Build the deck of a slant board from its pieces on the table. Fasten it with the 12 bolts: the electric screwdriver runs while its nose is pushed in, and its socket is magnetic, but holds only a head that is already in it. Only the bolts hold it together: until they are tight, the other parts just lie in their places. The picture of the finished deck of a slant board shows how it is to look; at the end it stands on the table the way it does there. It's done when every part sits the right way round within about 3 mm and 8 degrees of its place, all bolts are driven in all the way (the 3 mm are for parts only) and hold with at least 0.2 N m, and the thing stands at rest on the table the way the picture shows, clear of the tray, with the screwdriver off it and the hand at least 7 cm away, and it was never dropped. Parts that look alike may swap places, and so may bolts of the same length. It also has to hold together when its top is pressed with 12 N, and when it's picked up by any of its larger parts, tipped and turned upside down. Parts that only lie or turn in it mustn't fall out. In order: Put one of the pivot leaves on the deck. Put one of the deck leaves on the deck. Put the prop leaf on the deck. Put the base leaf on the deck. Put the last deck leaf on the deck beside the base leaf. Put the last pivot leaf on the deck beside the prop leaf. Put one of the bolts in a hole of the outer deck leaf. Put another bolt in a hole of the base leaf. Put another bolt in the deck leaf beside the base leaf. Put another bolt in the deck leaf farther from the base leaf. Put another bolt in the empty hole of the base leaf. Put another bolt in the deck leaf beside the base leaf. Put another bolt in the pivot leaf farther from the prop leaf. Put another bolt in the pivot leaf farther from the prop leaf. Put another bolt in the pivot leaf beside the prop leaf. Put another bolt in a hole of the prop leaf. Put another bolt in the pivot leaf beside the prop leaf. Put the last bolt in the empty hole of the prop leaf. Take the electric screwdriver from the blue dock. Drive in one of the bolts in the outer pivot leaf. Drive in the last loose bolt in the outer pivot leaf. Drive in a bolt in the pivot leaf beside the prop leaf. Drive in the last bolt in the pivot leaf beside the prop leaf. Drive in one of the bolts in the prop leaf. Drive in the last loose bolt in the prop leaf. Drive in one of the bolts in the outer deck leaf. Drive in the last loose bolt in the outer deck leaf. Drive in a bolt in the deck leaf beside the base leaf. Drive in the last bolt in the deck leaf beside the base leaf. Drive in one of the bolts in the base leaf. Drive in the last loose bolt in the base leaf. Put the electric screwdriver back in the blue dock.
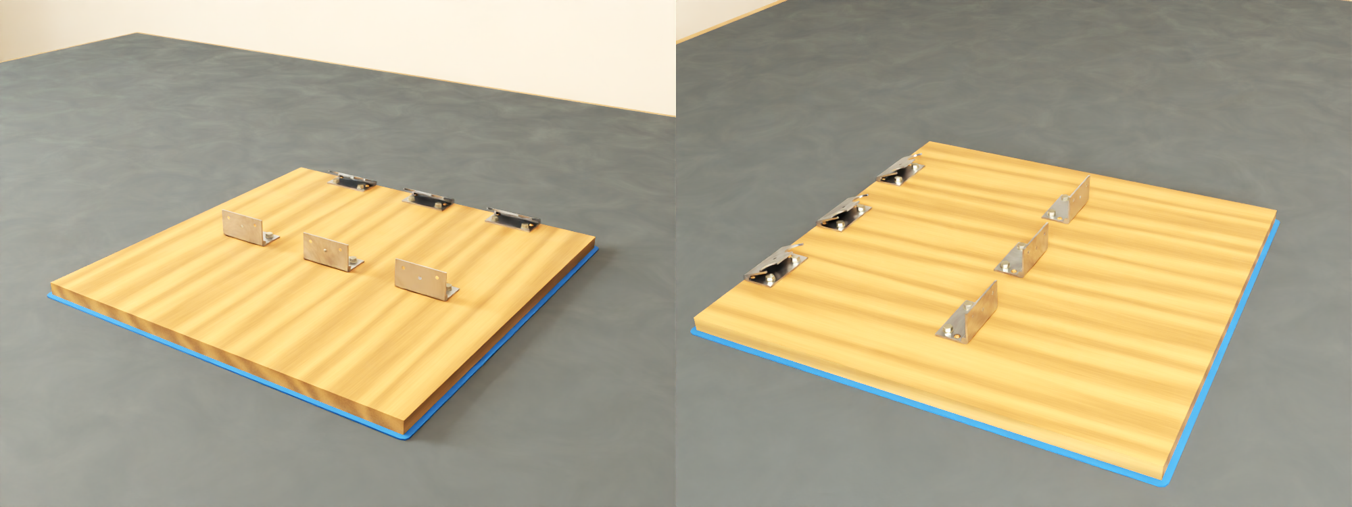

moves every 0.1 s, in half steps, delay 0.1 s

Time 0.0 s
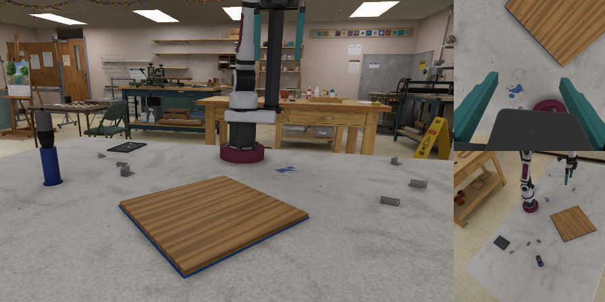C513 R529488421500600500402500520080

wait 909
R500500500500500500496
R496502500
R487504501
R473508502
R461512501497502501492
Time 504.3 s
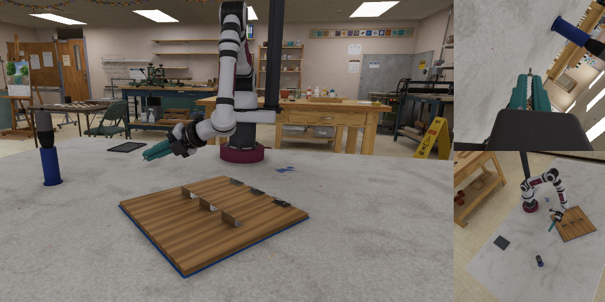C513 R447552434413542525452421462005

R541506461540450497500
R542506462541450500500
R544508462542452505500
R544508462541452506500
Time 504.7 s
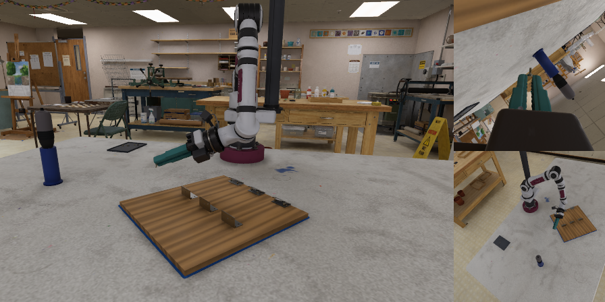C513 R455553426407537505470437429005

R547510461542450505500
R549512462541450506500
R551512463540450508500
R552512464539452510500
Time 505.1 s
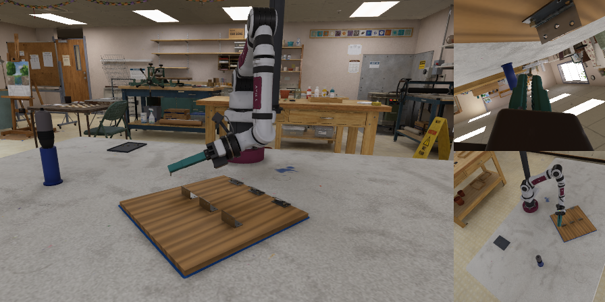C513 R467555417409534479509466406005

R552514465538454512500
R545514471532460511500
R541512476526466511500
R532512481520474509500
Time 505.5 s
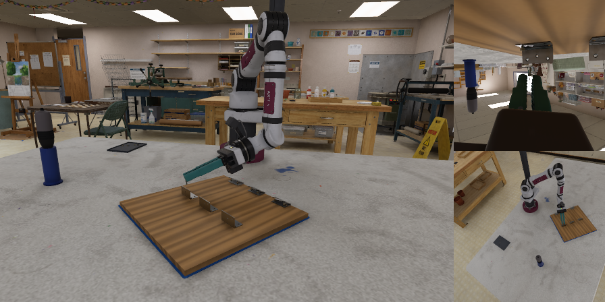C513 R477558410415534460540493409005

R521514487515482506500
R512516492507488503500
R505516498
R503514499
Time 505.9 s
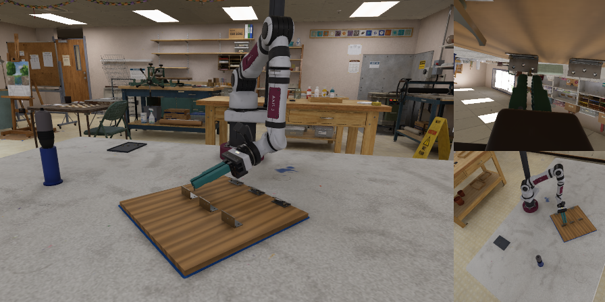C513 R481561408418534455548500412005

R501512498
hold
hold
R499500502
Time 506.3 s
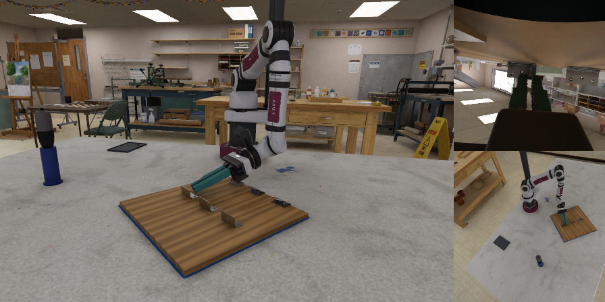C513 R481563408418535455548500412005

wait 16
R500502500
R500504500
R500504500
R500504500
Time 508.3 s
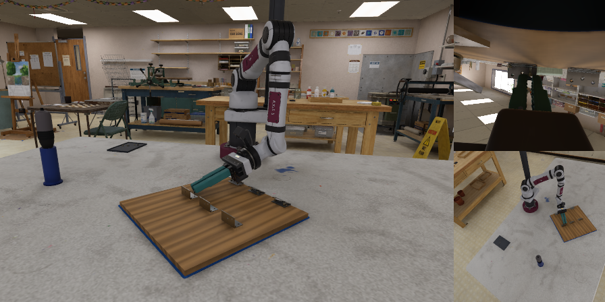C513 R481564408418534455548500412005

R500504500
R500504500
R500504500
R500506500
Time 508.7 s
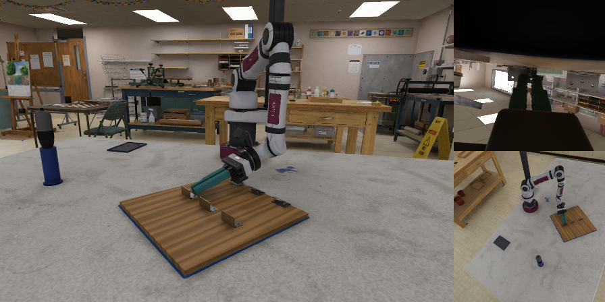C513 R481565408418534455548500412005

hold
R500504500
hold
hold
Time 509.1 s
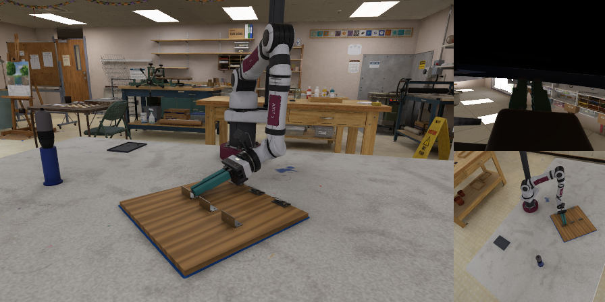C513 R481565408418534455548500412005

hold
hold
hold
hold
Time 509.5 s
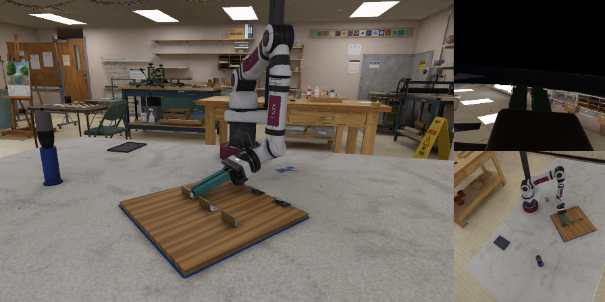C513 R481566408418534455548500412005

hold
hold
R500502500502500501514
R500502500502500501506
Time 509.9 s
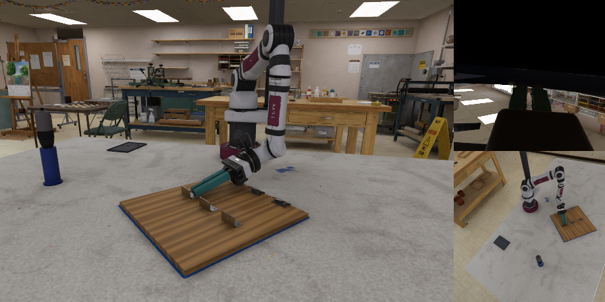C513 R481566408418534455548500412005

hold
hold
hold
hold
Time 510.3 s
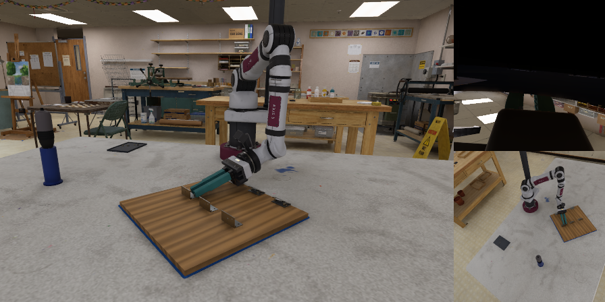C513 R481566408418534455548501412011

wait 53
R500498500
R500492500
R500486500
R497480501498502499500
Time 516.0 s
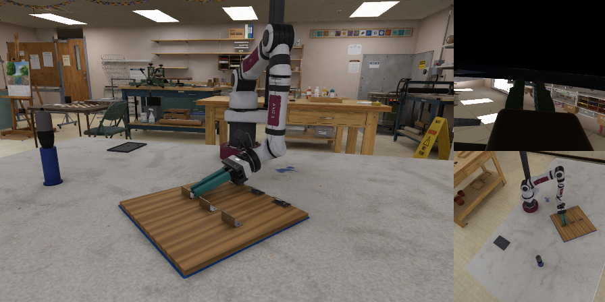C513 R481565408418535455548501412011

R494474504496504498500
R485478509493510497500
R476482516488518493500
R466486525482528490500
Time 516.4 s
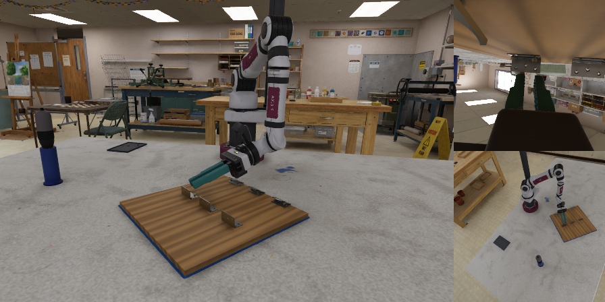C513 R478560410416535458543496410011

R456486531478536491500
R449484537472544490500
R443484541466548488500
R444486546464550487500
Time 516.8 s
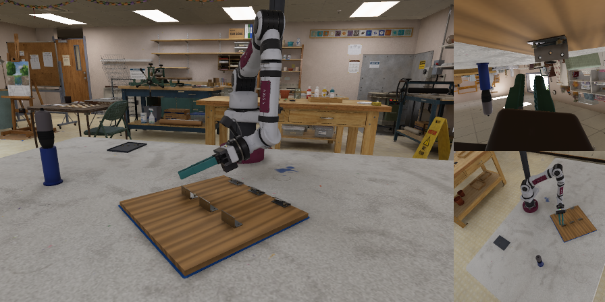C513 R470557416410535473520479404011

R446486546463552489500
R449488548465552491500
R452488547464552493500
R454488546463552495500
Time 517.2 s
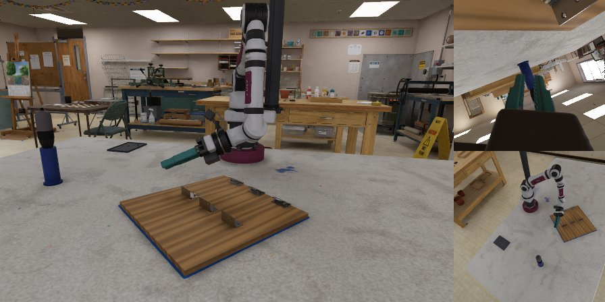C513 R457554428409540501477450417011

R456490547462552497500
R459492546464552498500
R461494546463554500500
R463494545464554502500
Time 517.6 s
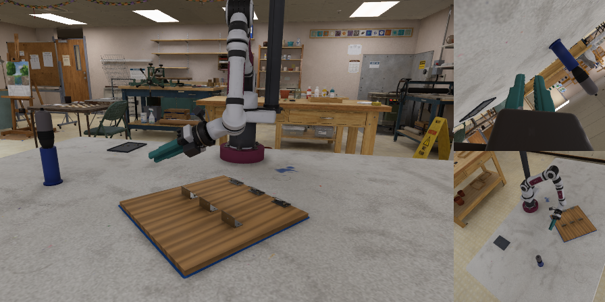C513 R447552438415547524448431449011

R463496545464552502500
R464496543464552502500
R466494544465552505500
R469496543467552506500
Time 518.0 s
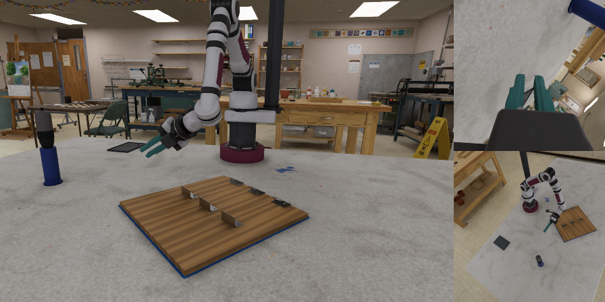C513 R439551448428555542437422494011

R466498544468554508500
R466500544468554508500
R469498543468554508500
R469498543470554509500
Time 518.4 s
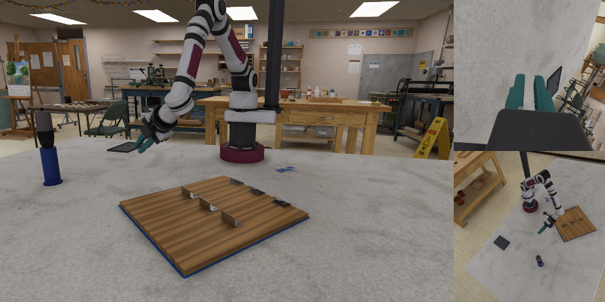C513 R432551458445564554449423538011

R469500543471554512500
R469502543473554512500
R470502546473556512500
R470502546473556512500
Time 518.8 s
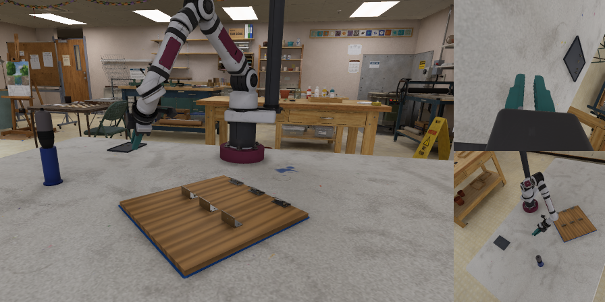C513 R426551466461571558474431567011

R468504545475556513500
R469504548477556514500
R468504549477556514500
R468504549479556515500
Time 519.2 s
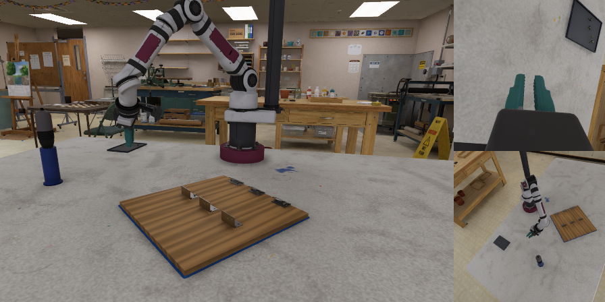C513 R418552478481581556519447583011

R468506549480558516500
R469508552480558516500
R469508552480556516500
R471506553480558516500
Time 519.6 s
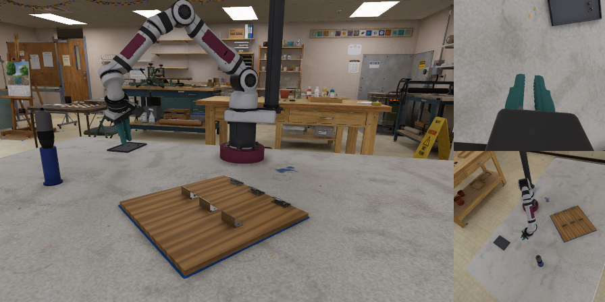C513 R411554489495588547559464572011

R470506555481558514500
R469510557483558515500
R471512559485558515500
R472512562485558515500
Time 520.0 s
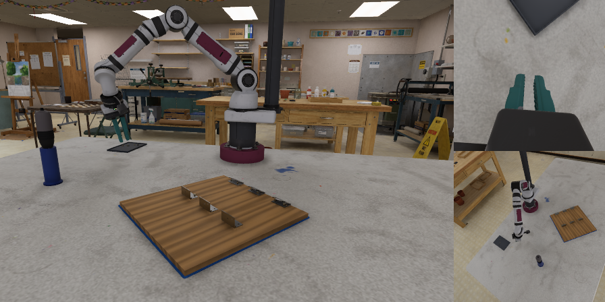C513 R405556502504594534589481542011

R473512563486560513500
R475512565486560513500
R476512568486560513500
R479516569486560513500
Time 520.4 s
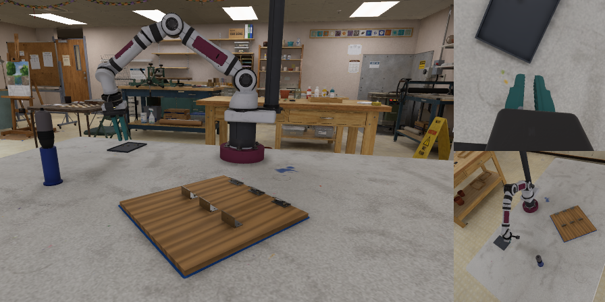C513 R399558516508598520600493499011

R479516569486558513500
R482514568488556512500
R483514565489554511500
R489512556490546509500
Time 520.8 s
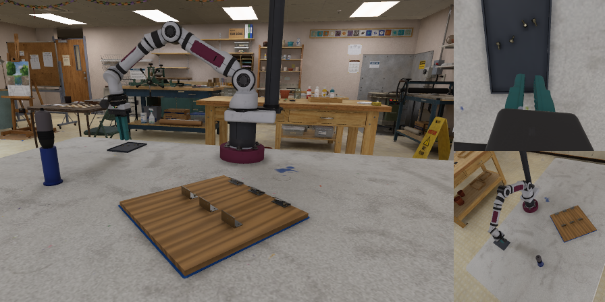C513 R396561529505600508592498461011

R493510547492536508500
R494514534495526507500
R497516523498516504500
R497516512499508502500
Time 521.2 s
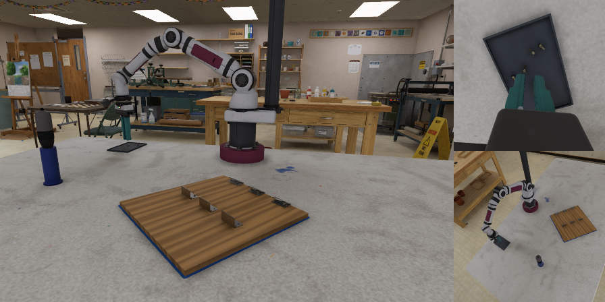C513 R394565540501600500576499435011

R498518504
R500516500
R500510500
hold
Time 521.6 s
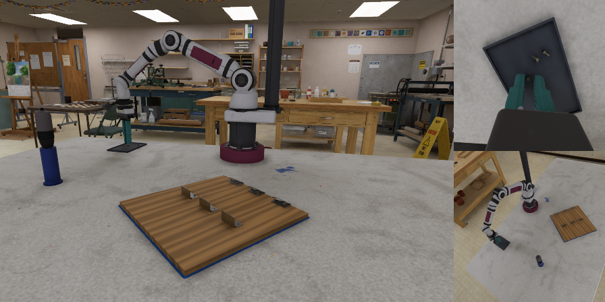C513 R393568541501600500574499433011

R498502499
hold
hold
hold
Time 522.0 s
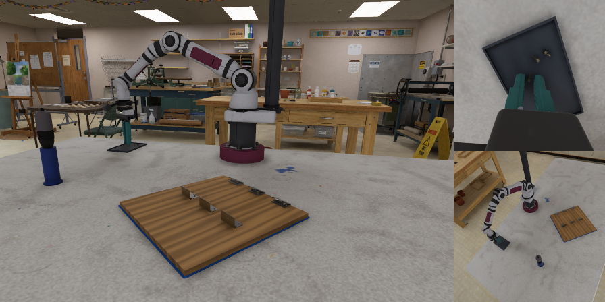C513 R393568541501600500575499433011

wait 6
R502502501
R502506501
R502510501
R500510500
R500506500
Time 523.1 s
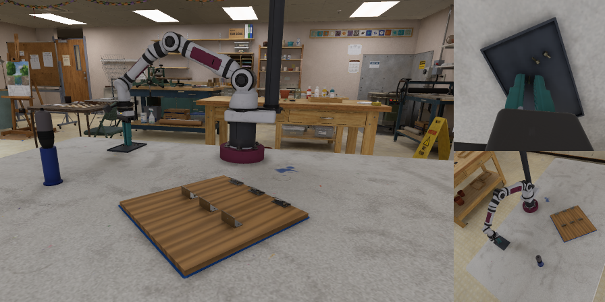C513 R394570541501600500574499433011

R500504500
hold
R500500500500500500497
hold
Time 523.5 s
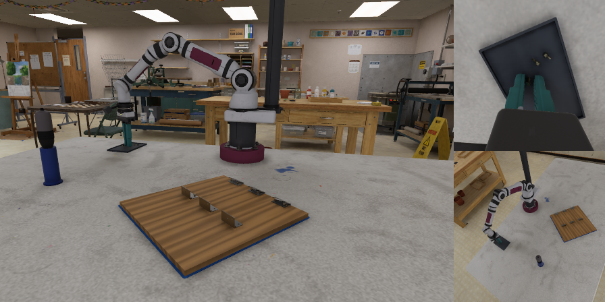C513 R394571541501600500574499433011

R500498500500500500508
hold
R500500500500500500497
hold
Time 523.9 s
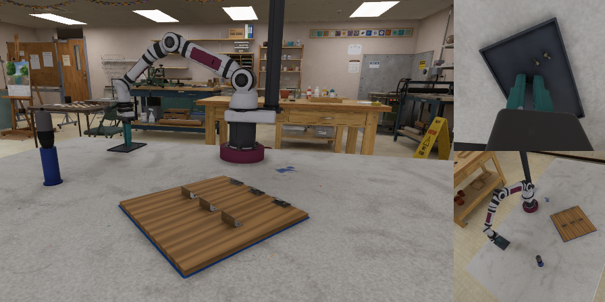C513 R394571541501600500574499433009

hold
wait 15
R500498500
R500496500
R503496497
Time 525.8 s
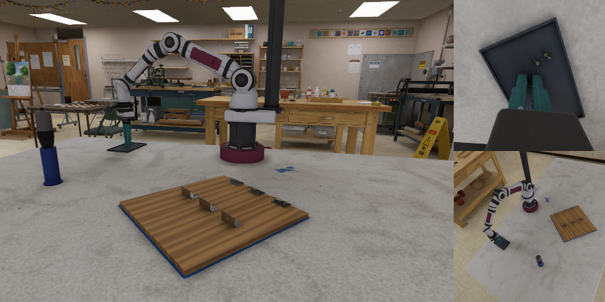C513 R394570541501600500574499433006

R507496494501500503500
R507498494
R503502497
R503506499
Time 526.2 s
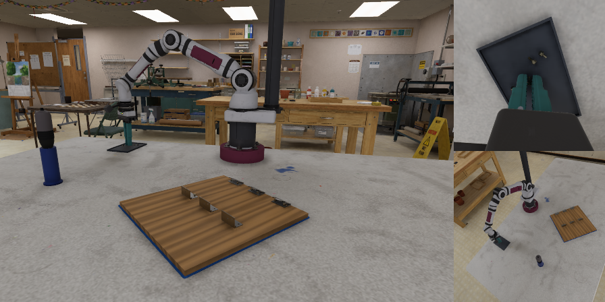C513 R395570540499600500575501433006

hold
R500502500
hold
hold
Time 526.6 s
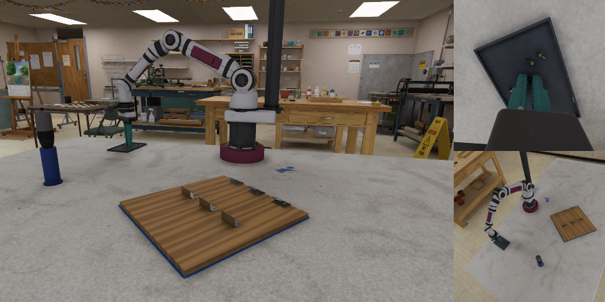C513 R395571540499600500574501433006

hold
hold
hold
hold
hold
hold
R500500500500500500505
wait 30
R500498500
R498494499501500498500
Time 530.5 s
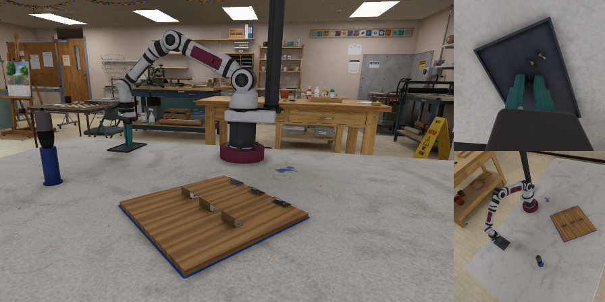C513 R395571540499600500574501433011

R497492497
R496492494503498497500
R493494491507498494500
R493500491
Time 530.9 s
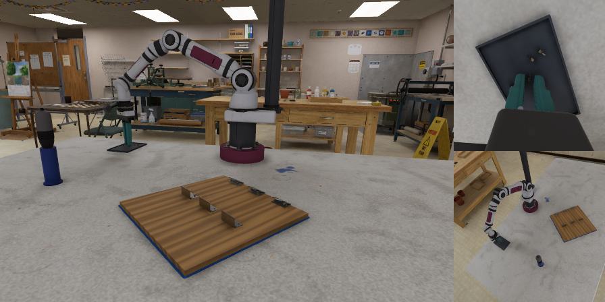C513 R394569539502600502575500434011

R496506494503498497500
R498506499
R500504500500500500500
hold
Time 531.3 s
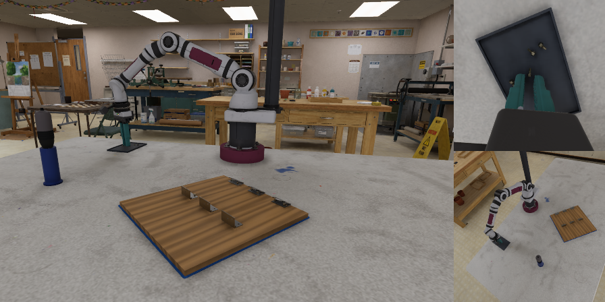C513 R393570538504600505576500435011

hold
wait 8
R500502500
R499504502
R499506502
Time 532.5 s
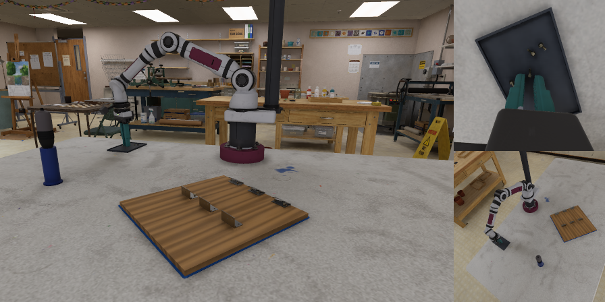C513 R393570538503600504575500434011

hold
R500500500500500500497
hold
R500500500500500500508
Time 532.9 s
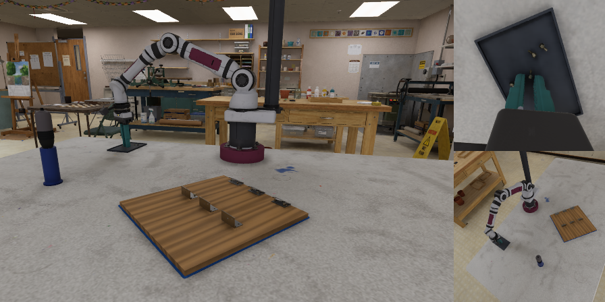C513 R393571539503600504575500434010

R500500500500500500497
R500500500500500500497
hold
hold
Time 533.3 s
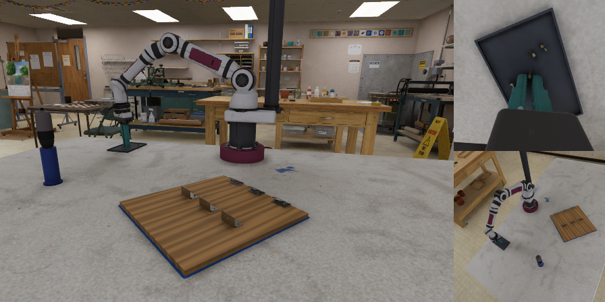C513 R393571539503600504575500434006

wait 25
R500494500
R500486500
R500478496500498500500
R502476490501494498500
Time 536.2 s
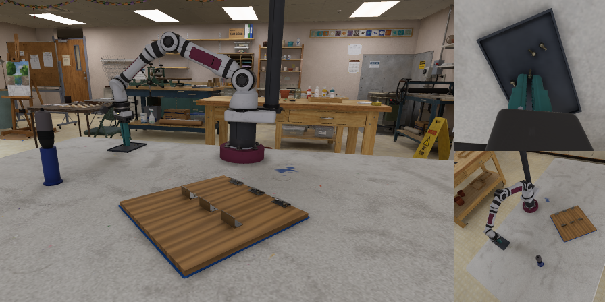C513 R393569539503600504576500435006

R504480480502484496500
R503486467504474495500
R506488450505464493500
R509486439506454492500
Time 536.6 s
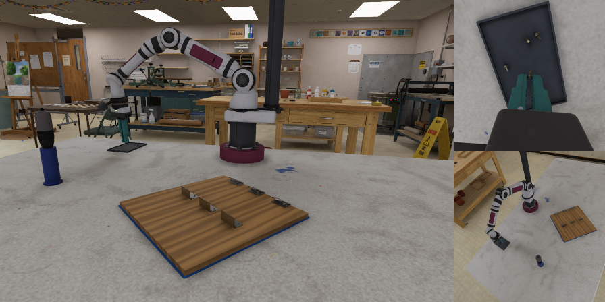C513 R394564531505600508587499450006

R513482429507446490500
R518482423508440486500
R520484422510436487500
R521484424510436487500
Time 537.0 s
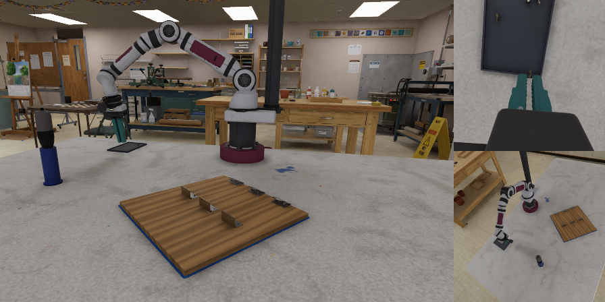C513 R397560515508598518600493493006

R525484426509438484500
R527486427509438484500
R529488427511436485500
R532488431511438485500
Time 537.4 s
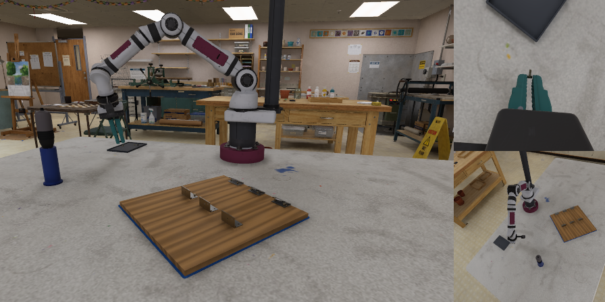C513 R403557498507595530590481539006

R533488433511438483500
R532490435511438483500
R534492436513440484500
R535492439513440484500
